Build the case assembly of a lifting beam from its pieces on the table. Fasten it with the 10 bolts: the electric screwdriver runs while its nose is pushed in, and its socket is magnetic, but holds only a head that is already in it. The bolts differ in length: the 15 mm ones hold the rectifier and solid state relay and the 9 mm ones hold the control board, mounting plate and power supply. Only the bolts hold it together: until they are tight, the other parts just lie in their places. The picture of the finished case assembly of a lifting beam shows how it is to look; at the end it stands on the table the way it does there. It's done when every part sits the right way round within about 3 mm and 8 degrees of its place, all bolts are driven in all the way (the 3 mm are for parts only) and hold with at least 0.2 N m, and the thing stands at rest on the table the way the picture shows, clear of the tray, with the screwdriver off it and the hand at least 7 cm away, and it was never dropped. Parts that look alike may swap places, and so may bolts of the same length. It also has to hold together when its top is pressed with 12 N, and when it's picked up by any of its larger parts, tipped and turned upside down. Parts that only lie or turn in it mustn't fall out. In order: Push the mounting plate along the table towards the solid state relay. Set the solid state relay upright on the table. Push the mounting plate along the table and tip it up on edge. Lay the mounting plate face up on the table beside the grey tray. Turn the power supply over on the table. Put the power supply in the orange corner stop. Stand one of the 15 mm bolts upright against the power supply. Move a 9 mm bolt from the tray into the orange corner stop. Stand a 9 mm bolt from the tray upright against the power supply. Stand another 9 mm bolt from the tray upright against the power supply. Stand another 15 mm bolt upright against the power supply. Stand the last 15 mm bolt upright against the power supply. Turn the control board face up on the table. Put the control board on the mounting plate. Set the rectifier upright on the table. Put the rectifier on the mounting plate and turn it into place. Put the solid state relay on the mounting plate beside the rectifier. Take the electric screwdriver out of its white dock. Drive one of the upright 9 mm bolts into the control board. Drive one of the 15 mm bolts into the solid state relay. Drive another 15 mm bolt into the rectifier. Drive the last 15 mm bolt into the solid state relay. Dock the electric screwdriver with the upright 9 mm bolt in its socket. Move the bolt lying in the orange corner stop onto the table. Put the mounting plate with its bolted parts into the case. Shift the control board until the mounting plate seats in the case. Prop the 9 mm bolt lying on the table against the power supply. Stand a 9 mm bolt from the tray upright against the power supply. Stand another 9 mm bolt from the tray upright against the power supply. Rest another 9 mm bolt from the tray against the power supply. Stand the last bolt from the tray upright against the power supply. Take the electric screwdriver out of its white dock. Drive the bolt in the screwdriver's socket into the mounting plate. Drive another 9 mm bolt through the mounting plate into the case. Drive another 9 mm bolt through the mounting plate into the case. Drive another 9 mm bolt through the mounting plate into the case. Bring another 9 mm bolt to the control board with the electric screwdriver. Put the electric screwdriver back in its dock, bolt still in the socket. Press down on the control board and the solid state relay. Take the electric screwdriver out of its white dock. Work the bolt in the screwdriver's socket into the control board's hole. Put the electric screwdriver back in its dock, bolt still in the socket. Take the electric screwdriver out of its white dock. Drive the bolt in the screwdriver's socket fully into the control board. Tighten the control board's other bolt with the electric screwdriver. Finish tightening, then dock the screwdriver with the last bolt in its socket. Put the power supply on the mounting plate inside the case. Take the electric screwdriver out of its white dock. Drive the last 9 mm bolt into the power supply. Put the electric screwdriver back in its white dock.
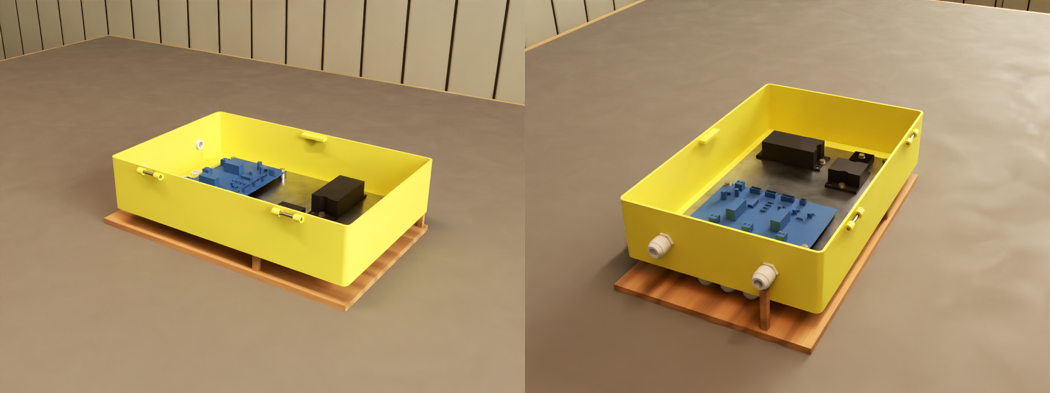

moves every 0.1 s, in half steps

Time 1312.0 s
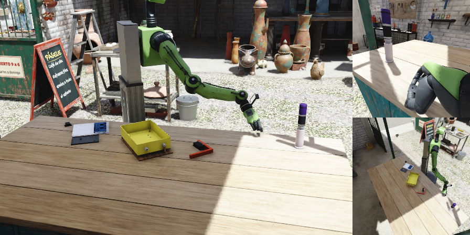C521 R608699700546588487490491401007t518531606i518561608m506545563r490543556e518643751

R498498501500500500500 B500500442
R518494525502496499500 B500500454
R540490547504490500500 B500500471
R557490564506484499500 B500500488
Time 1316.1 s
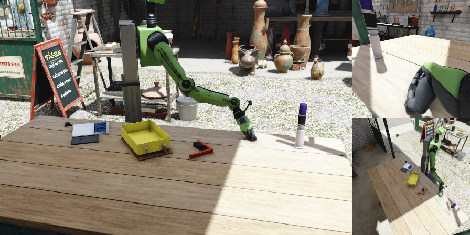C521 R601705696547588496497497400007t518531606i518561608m506545563r490543556e512646751

R497504499
hold
Rt500507497
hold
Rt500504498i502493496
Rt500501499i500498499
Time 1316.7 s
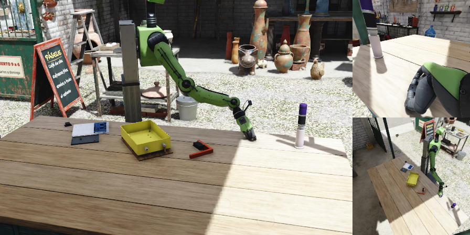C521 R601705696547588496497497400007t518531606i518561608m506545563r490543556e512646750

Rt500499500i500501500
Rt500497501i499502500
Rt500495502i500504500
Rt499494501i499506500m500500501r500499501
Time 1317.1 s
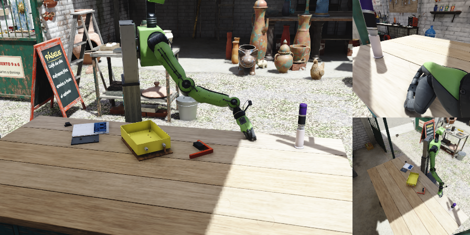C521 R601705696547588496497497400010t518530606i518564608m506545563r490543556e512646750

Rt498491500i499508500m500499505r500498505
Rt498491501m500499506r500499505
Rt498492501m500500506r500499505
Rt498495501m500500507r500499507
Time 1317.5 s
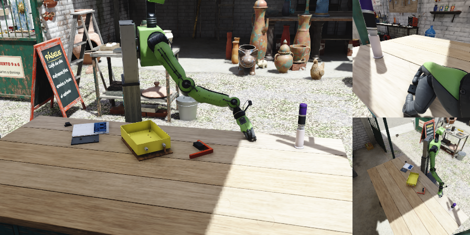C521 R601705696547588496497497400020t518522606i517571608m506544569r490541561e512646750

Rt498500500i500498499r500499505
Rt499505499i501494498m500499501r500500501
Rt500509498i502491497m500500497r500500497
Rt500509499i501492498
